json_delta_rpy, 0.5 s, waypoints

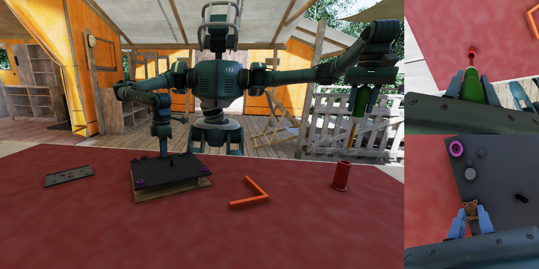R 456 -191 71, 0 0 -100, 86 52 0, 24. L 507 460 285, -1 0 -100, -42 -91 0, 34. Base. Camera 1134 43 370, -95 -11 -30, -12 99 2

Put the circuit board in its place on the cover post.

{"right": {"position": {"x": -1.1, "y": -0.4, "z": -3.1}, "rotation": {"roll": 0.2, "pitch": 0.0, "yaw": -0.8}, "grip": 0.18}, "left": {"position": {"x": -0.3, "y": -0.2, "z": 1.1}, "rotation": {"roll": 0.0, "pitch": 0.1, "yaw": 0.0}, "grip": 0.00}, "base": {"forward": -0.1, "left": 0.1, "turn_left": 0.0}}
